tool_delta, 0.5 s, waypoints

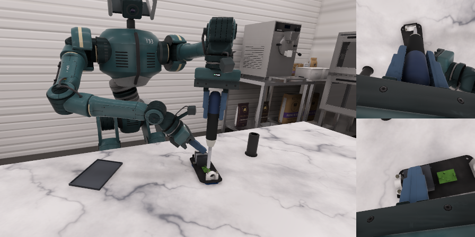R 95 313 633, 76 64 12, 15 0 -99, 0. L 101 153 524, 0 100 -2, -98 0 19, 31. Base. Camera 373, 1 31 95, 100 -4 0

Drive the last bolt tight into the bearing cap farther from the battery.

R500500500 L500500510500500500470 B500500500
